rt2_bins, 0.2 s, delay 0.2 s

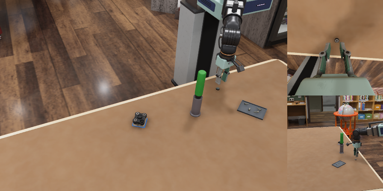R 449 -298 61, 0 1 -100, 13 -99 -1, 28. Base. Camera 1270 -1056 879, -69 30 -66, 40 92 0

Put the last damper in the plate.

0 128 128 127 128 128 128 181 128 128 128
